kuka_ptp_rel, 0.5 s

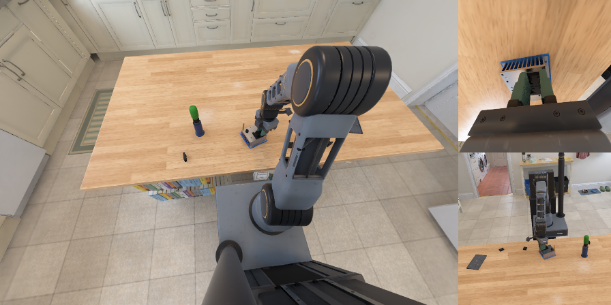R joints 7 17 126 -1 37 -117, 417 -49 63, 1 -1 -100, -93 -36 0, 20. Torso joints 405. Base. Camera 4 159 654, 47 -5 -88, -11 -99 0

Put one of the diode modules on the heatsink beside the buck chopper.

PTP_REL {A1 -0.04, A2 0.70, A3 -1.01, A4 -0.01, A5 0.36, A6 0.04}
GRIP(0.4)
